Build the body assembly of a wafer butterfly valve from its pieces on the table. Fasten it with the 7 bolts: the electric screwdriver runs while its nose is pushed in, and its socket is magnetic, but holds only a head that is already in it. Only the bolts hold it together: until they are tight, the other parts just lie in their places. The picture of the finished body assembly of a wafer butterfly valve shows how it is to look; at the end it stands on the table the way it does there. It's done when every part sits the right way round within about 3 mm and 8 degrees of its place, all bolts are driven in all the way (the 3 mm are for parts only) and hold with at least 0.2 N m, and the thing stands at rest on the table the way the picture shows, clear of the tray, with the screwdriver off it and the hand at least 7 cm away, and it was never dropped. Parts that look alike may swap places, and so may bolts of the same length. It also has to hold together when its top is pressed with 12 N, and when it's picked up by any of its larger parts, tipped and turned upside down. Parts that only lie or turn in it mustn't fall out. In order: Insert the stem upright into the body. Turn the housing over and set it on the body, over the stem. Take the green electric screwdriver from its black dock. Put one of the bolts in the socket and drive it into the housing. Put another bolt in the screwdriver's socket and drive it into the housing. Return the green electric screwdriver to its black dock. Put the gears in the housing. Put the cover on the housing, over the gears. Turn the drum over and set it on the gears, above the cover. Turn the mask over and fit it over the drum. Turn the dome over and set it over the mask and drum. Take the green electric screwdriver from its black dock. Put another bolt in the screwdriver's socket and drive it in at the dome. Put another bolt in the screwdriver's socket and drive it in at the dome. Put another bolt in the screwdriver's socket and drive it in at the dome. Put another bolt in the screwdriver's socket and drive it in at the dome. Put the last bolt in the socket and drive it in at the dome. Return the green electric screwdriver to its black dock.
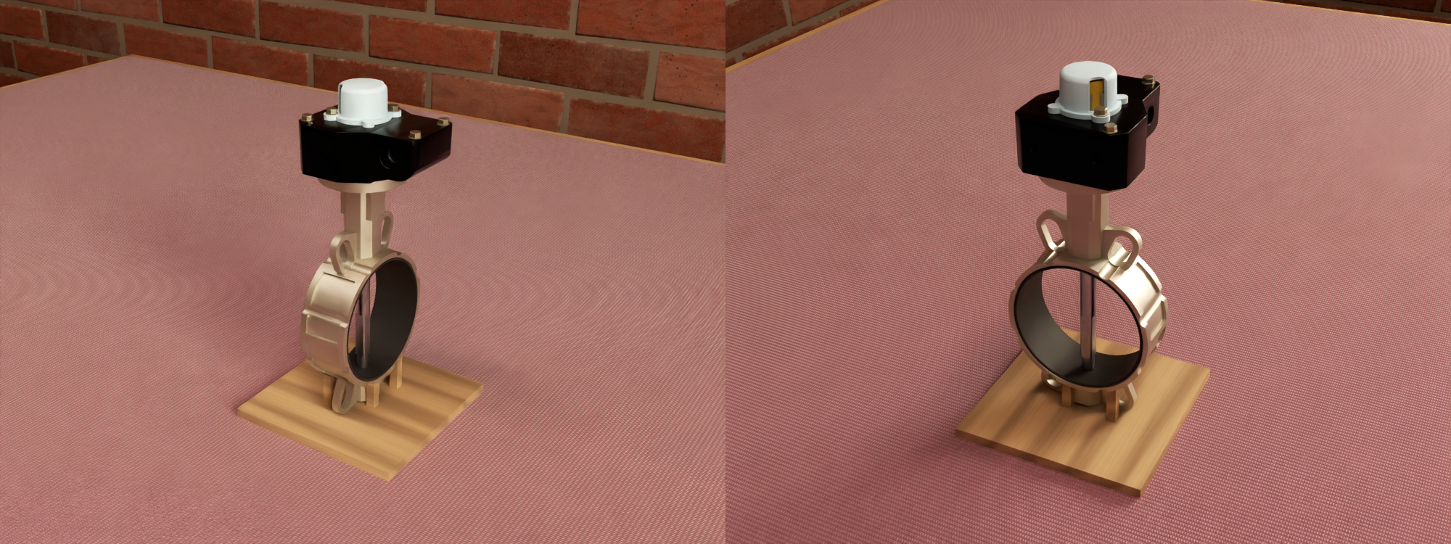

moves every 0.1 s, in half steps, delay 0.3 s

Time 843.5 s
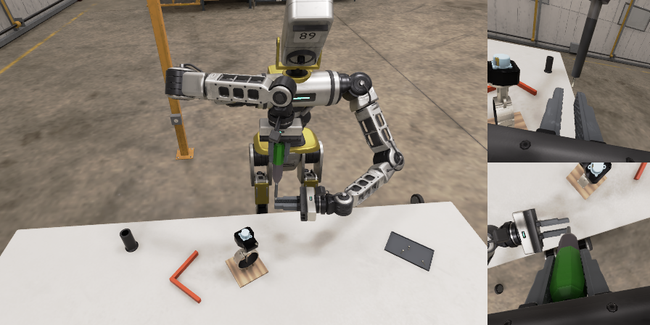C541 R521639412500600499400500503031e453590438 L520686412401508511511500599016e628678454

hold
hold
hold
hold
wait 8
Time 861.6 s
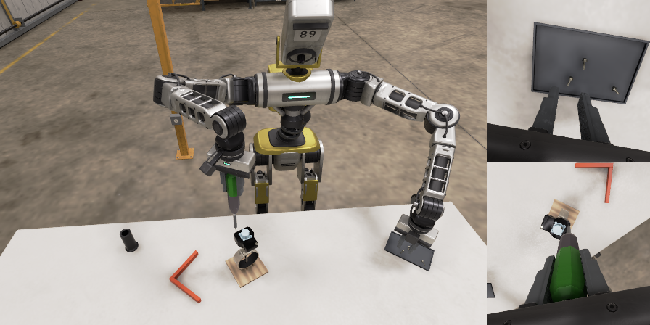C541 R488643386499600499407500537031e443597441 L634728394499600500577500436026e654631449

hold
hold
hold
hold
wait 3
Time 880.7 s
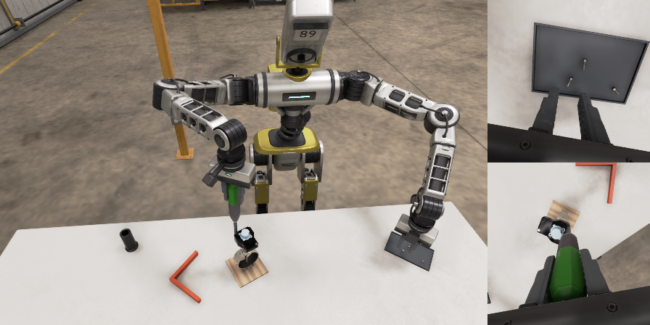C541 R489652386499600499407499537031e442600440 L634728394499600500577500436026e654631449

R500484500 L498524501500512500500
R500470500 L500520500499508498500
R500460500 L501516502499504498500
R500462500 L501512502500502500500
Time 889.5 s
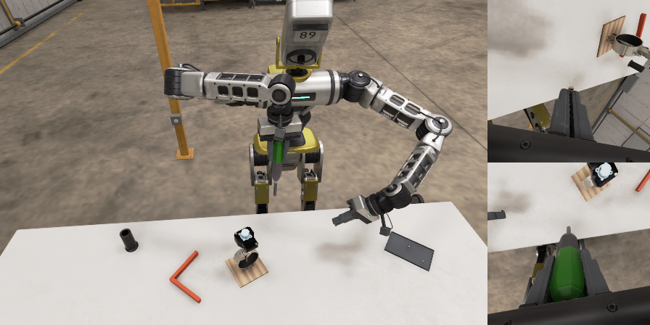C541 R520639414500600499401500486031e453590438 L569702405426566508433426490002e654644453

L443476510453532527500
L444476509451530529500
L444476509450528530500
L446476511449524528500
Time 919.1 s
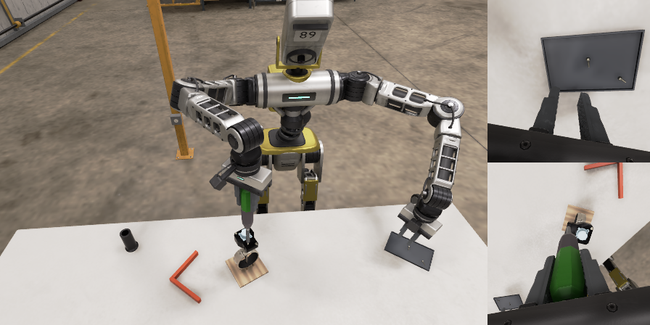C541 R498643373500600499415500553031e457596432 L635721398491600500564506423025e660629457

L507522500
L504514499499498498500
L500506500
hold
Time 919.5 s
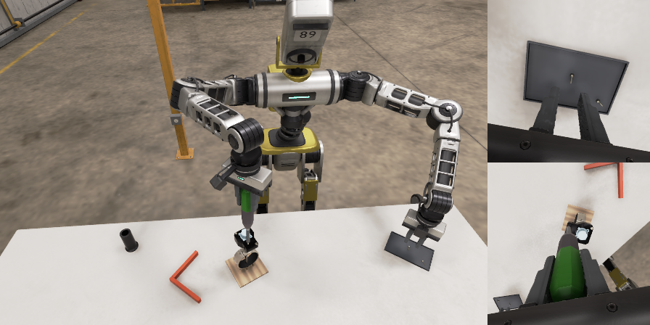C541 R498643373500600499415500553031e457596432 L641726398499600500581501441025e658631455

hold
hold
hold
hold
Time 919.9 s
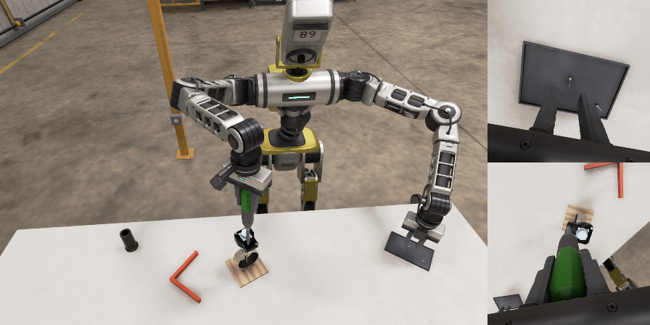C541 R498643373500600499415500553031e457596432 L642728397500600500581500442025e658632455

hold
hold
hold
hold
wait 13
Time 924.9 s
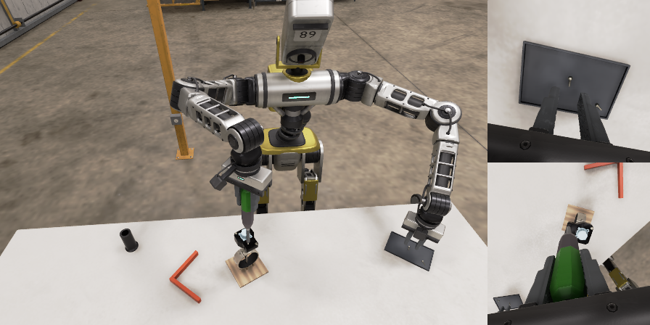C541 R498643373500600499415500553031e457596432 L642728397500600500581500441025e658632455

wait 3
R500500500
R500506500
R500510500
R500512500
R500510500
R500508500
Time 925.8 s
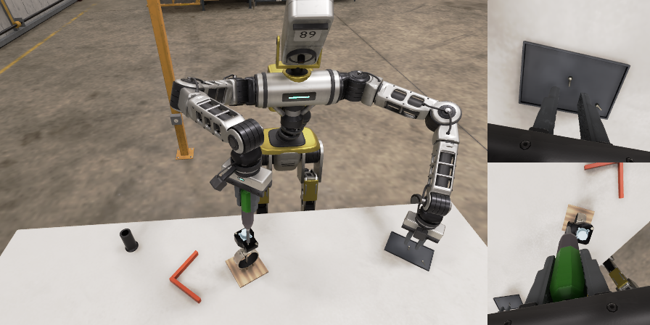C541 R498644373500600499415500553031e457596432 L642728397500600500581500441025e658632455

R500506500
R500504500
R500504500
R500504500
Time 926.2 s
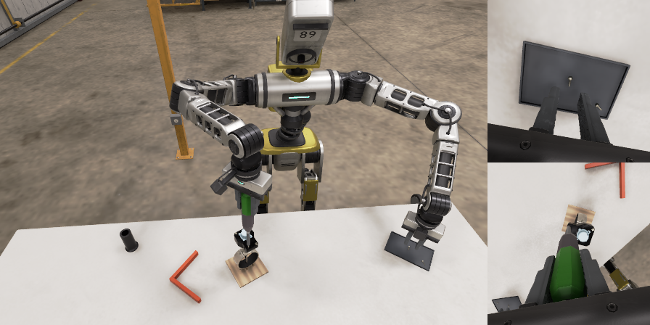C541 R498647372500600499415500553031e457597431 L642728397500600500581500441025e658632455

R500504500
R500502500
hold
hold
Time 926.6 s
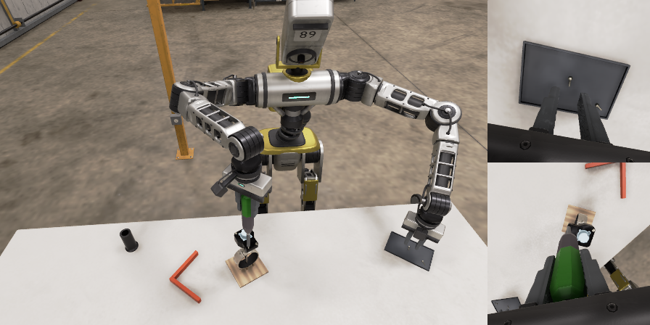C541 R498649372500600500415500553031e457598431 L642728397500600500581500441025e658632455

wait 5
R501500502
R501502502
R500504500
R498506501
R498506501
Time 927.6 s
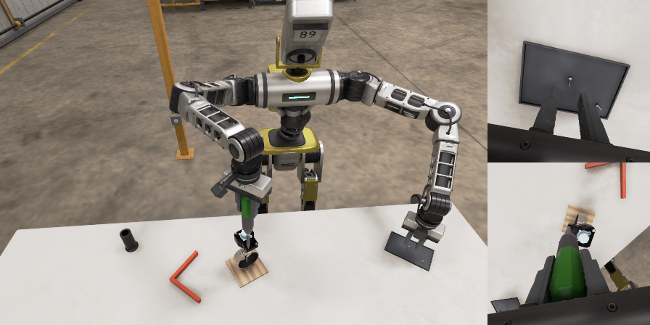C541 R498649372500600499415500553031e457598431 L642728397500600500581500441025e658632455

R500506500
hold
R500508500
hold
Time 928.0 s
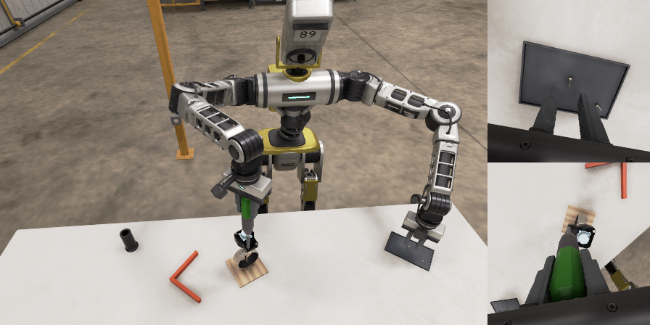C541 R498650373500600499415500553031e456599431 L642728397500600500581500441025e658632455

hold
hold
hold
R502508499
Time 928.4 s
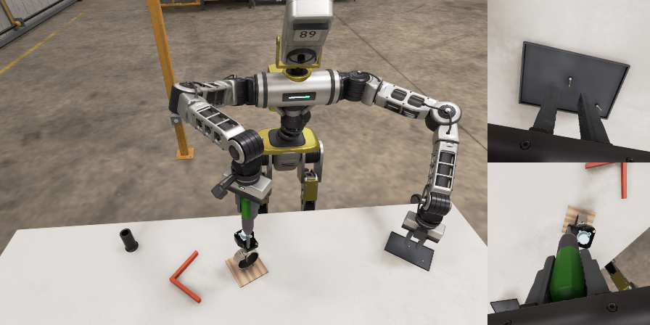C541 R498651373500600499415500553031e456599431 L642728397500600500581500441025e658632455

hold
hold
hold
hold
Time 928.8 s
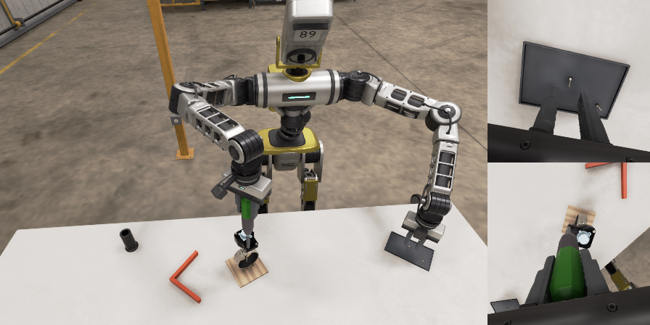C541 R498651373499600499415500553031e456599431 L642728398500600500581500441025e658632455

hold
hold
hold
R500508500
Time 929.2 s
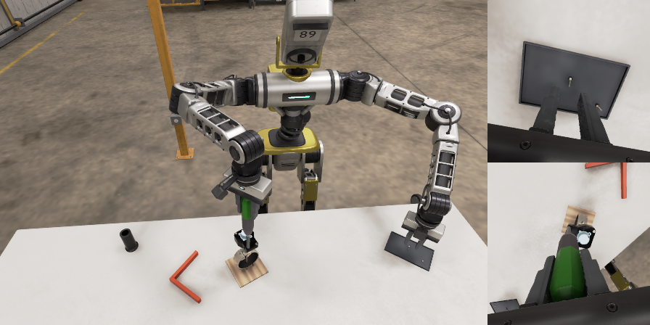C541 R498651373499600499415500553031e456599431 L642728397500600500581500441025e658632455

hold
hold
hold
hold
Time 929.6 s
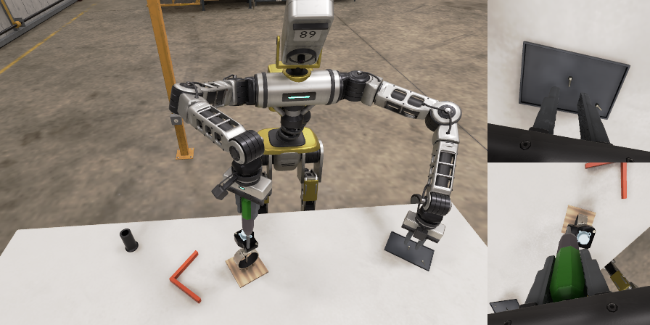C541 R498651373499600499415500553031e456599431 L642728397500600500581500441025e658632455

hold
hold
R500508500
hold
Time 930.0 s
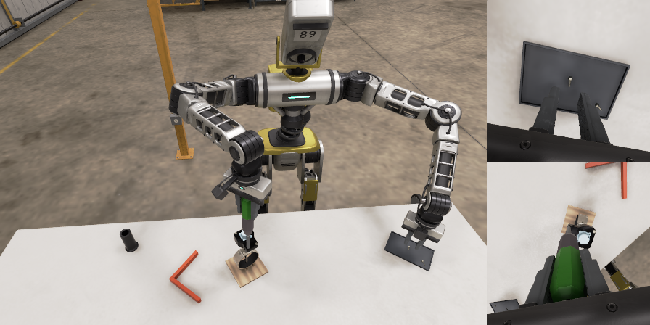C541 R498651373499600499415500553031e456599431 L642728397500600500581500441025e658632455

hold
hold
R500508500
hold
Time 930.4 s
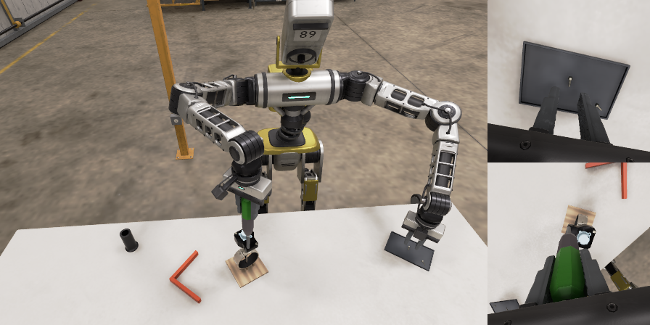C541 R498651373499600499415500553031e456599431 L642728397500600500581500441025e658632455

hold
hold
hold
hold
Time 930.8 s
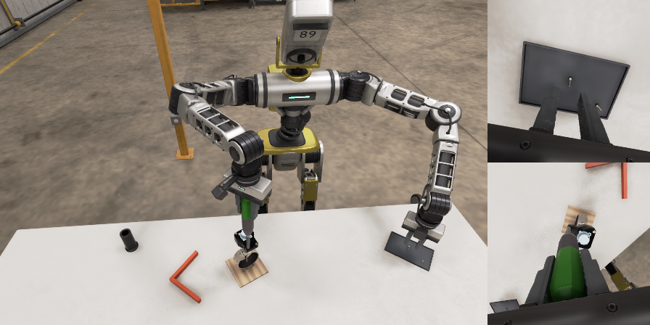C541 R498651373499600499415500553031e456599431 L642728398500600500581500441025e658632455

hold
R500508500
hold
hold
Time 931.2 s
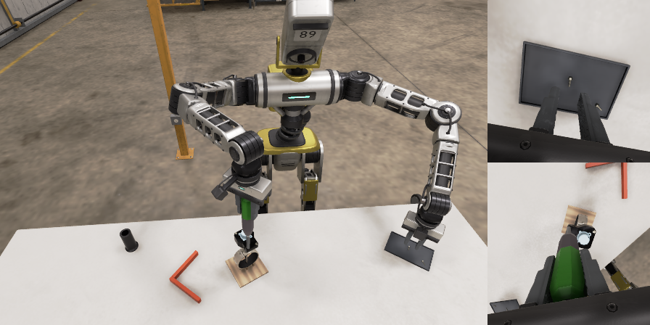C541 R498651373499600499415500553031e456599431 L642728397500600500581500441025e658632455

hold
hold
hold
hold
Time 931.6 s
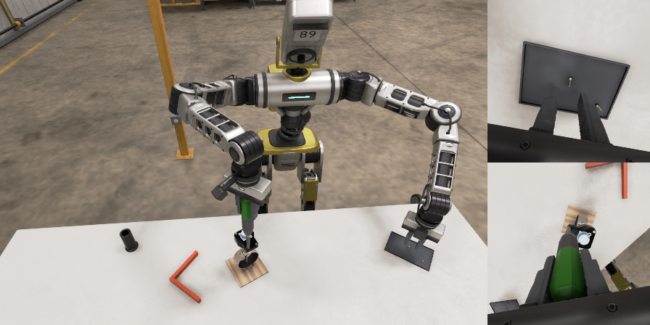C541 R498652373500600499415500553031e456599431 L642728397500600500581500441025e658632455

R500508500
hold
hold
hold
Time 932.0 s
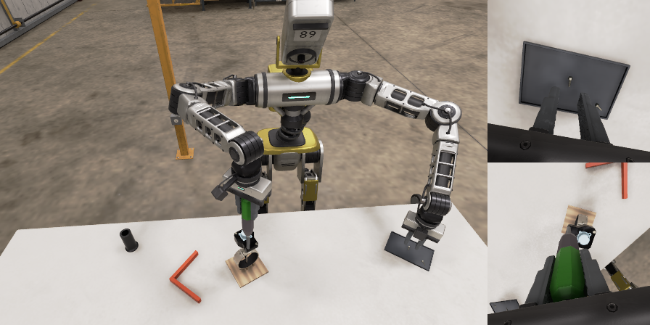C541 R498652373500600499415500553031e456599431 L642728397500600500581500441025e658632455

hold
hold
R500508500
hold
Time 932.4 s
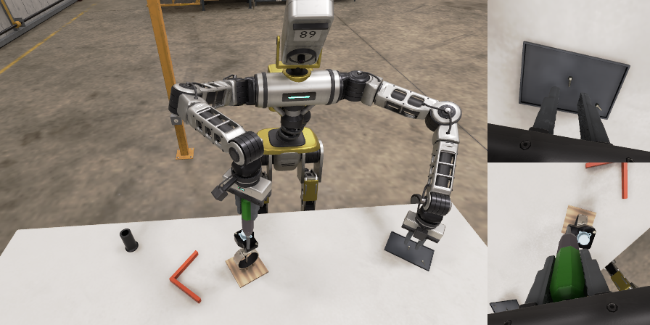C541 R498652373500600499415500553031e456599431 L642728397500600500581500441025e658632455

hold
R502508499
hold
hold
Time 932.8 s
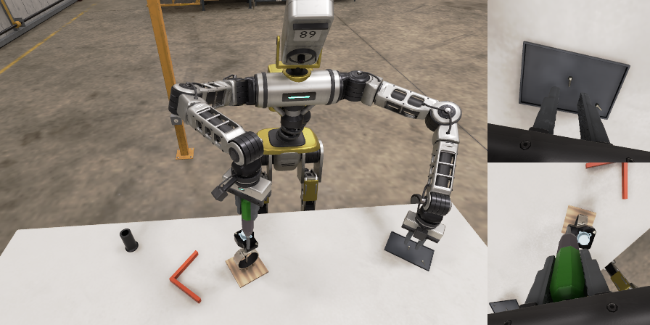C541 R498652373500600499415500553031e456599431 L642728397500600500581500441025e658632455

R500508500
hold
hold
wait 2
R500510500
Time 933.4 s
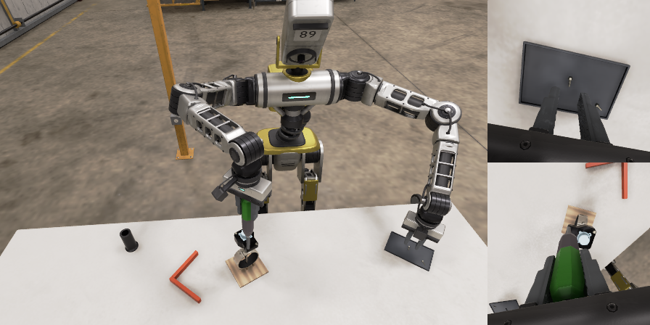C541 R498652373499600499415500553031e456599431 L642728398500600500581500441025e658632455

hold
hold
hold
hold
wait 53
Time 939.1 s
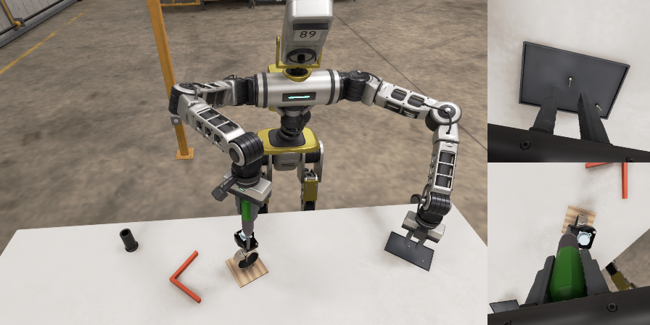C541 R498652373500600499415500553031e456599431 L642728398500600500581500441025e658632455

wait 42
L500502500500500500494
R500504500 L500510500500502500500
R500498500 L500520500500506500489
R502492499 L500524500500508500500
R502484499 L500526500500506500500
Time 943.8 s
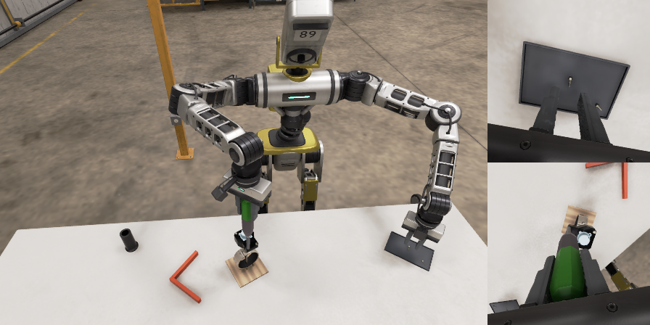C541 R498652373500600499415500553031e456599431 L642728398500600499581500441024e658632455

R501474502 L500522500500504500500
R501464502 L501518502
R501468502 L500514503
R500472500 L498510501500500500503
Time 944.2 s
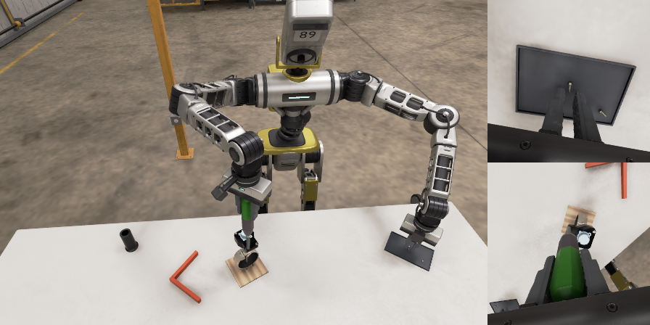C541 R498651372500600500415500553031e456599431 L642733398500600500578500438013e657635454

hold
R500494500 L500502500500500500497
hold
L500502500500500500489
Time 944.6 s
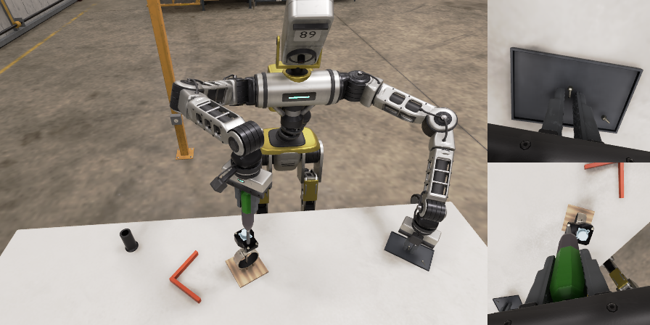C541 R498644373500600500415500553031e457596432 L642736398500600500578500437015e656636453

R501498502
hold
hold
hold
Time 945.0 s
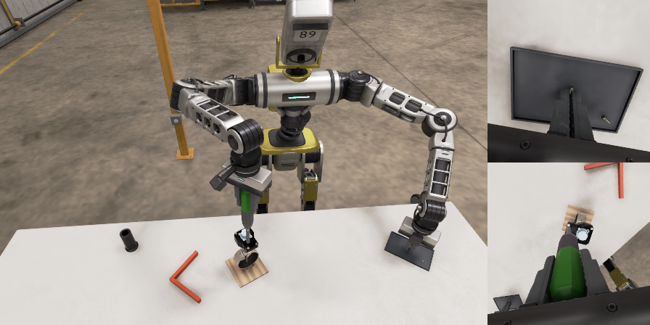C541 R498644373500600499415500553031e457596432 L642736398500600500578500437002e656636453

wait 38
R501496502500498500500 L501500502
R510494517500494500500 L500488500
R520490537500488500500 L498474501500502500500
R528486554500480500500 L491464502500508503500
R535484564500476500500 L485462504500518507500
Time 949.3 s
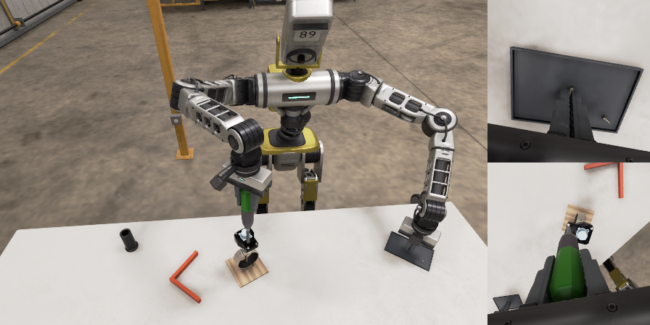C541 R498644373500600499415500553031e457596432 L642736398500600500578500437002e656636453

R540484570500474500500 L472464503500530513500
R540482575500474500500e489480518 L459470505499540516500
R543482578502472499500 L449476505497550520500
R543482578502472499500 L442480506497558522500
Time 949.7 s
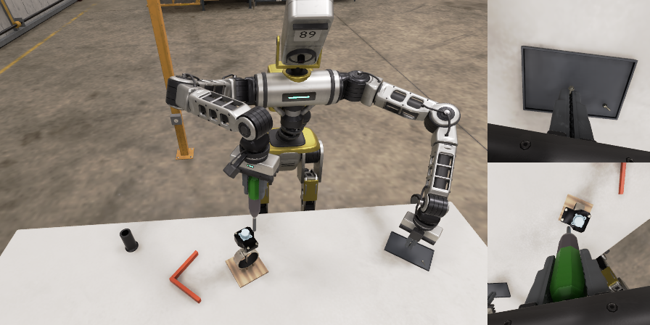C541 R504642383500600499409500541031e454594435 L640729398497600500573502432002e658633455

R539486573500474500500 L439482508492560523500
R536488568500476500500 L438480506489560523500
R529494556503480500500 L440482507488560524500
R523502541502486499500 L439482508486558525500
